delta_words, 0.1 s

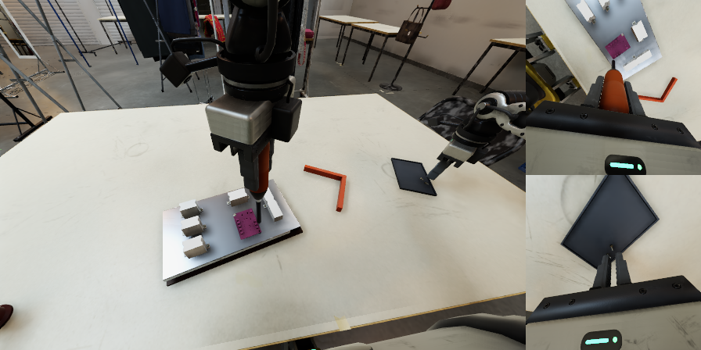R 516 378 369, 0 100 0, 77 0 63, 10. L -7 187 186, 0 100 1, 44 0 90, 34. Base. Head -8 46. Camera 418, 0 72 69, 100 0 0

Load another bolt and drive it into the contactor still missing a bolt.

R left 1 down 1 tipaway 0 L up 1 close 34
